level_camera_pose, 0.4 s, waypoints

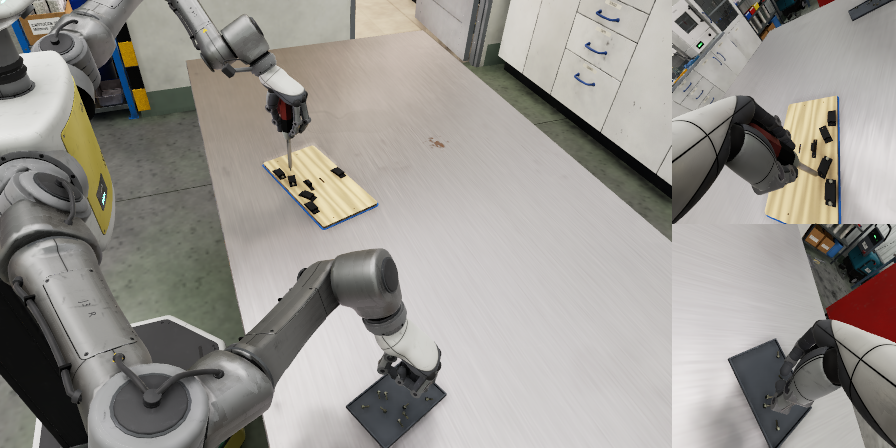R 106 744 434, -20 98 -3, 92 18 -35, 0, tips 18 39 122, 19 63 124, 7 47 80, -11 43 71. L -118 641 1049, -2 100 1, -92 -3 38, 19, tips 15 -30 133, 26 -65 135, 8 -67 134, -11 -46 60. Base. Camera 794, 0 67 74, 100 0 0
R527686358480598497592518465000t500500500i500500500m500500500r500500500 L471660512498600501408497538019t500500500i500500500m500500500r500500500 B500500500

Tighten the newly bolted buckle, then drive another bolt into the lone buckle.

R525691350499600502575503433000 L471660512498600501408497538004t491472490i498514495m499510496r500501501
